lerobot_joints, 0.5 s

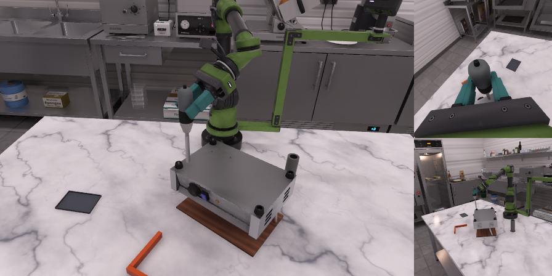R joints -27 -9 -15 114 -82 72 -111, 394 -92 355, 52 -66 -55, -79 -62 0, 36. Camera 1017 -8 666, -85 -4 -53, -6 100 2
{"j1.pos": -27.3, "j2.pos": -9.5, "j3.pos": -14.9, "j4.pos": 113.8, "j5.pos": -82.3, "j6.pos": 72.0, "j7.pos": -110.8, "grip.pos": 38}

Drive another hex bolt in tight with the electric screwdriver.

{"j1.pos": -24.8, "j2.pos": -12.2, "j3.pos": -14.4, "j4.pos": 119.0, "j5.pos": -87.2, "j6.pos": 77.1, "j7.pos": -106.3, "grip.pos": 0}
